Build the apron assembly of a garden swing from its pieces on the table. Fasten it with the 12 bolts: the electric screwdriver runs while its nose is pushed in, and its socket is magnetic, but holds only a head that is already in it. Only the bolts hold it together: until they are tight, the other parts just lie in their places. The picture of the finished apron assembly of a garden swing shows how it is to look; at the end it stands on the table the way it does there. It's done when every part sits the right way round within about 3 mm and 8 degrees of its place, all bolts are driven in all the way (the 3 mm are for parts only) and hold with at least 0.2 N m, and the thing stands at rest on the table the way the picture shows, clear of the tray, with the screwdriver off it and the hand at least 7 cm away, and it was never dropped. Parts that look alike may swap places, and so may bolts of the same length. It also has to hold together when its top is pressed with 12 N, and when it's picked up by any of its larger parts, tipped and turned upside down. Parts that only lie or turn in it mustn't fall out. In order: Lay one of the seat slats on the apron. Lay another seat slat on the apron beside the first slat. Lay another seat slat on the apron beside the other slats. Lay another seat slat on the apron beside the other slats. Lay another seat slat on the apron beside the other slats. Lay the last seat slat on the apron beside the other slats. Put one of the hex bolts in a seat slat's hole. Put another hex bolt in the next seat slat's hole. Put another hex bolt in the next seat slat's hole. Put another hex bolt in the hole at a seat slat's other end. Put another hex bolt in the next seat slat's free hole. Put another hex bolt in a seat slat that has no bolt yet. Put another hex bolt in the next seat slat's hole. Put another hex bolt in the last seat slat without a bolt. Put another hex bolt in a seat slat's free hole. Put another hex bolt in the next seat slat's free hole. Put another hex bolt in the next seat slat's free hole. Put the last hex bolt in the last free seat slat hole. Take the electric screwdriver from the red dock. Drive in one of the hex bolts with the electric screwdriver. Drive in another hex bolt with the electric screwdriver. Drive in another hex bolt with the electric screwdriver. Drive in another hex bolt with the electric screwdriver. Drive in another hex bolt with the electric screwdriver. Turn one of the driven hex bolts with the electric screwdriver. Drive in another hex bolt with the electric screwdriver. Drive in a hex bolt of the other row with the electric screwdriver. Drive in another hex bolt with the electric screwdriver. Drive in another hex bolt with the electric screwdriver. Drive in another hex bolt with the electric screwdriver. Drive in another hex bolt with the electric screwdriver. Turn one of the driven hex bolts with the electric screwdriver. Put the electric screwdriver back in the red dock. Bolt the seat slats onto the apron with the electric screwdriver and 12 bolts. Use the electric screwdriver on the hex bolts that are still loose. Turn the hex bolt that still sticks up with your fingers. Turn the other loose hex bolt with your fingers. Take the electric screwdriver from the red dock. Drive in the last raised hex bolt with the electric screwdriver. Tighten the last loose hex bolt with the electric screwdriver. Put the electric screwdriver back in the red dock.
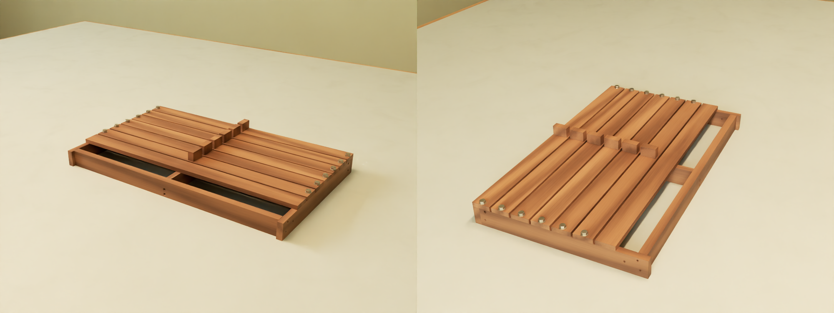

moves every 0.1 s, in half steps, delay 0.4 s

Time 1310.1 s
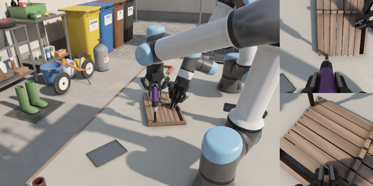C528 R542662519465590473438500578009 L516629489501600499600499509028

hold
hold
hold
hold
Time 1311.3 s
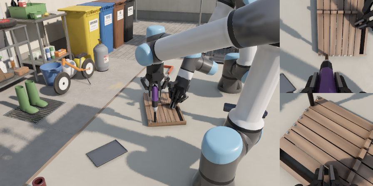C528 R542662519465590473438500578009 L516629489501600499600499509028

hold
hold
hold
hold
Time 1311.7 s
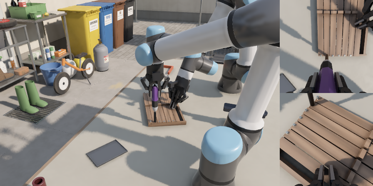C528 R542662519465590473438500578009 L516629489501600499600499509028

hold
hold
hold
hold
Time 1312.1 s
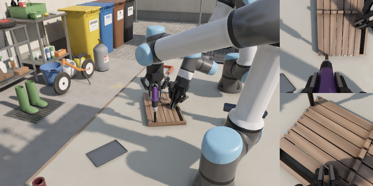C528 R542662519465590473438500578009 L516629489501600499600499509028

hold
hold
hold
hold
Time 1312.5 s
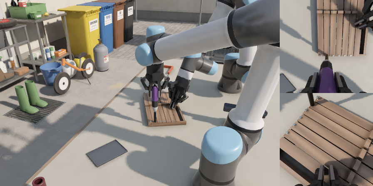C528 R542662519465590473438500578009 L516629489501600499600499509028

hold
hold
hold
hold
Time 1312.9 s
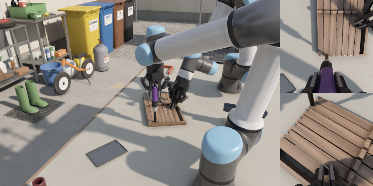C528 R542662519465590473438500578009 L516629489501600499600499509028

hold
hold
hold
hold
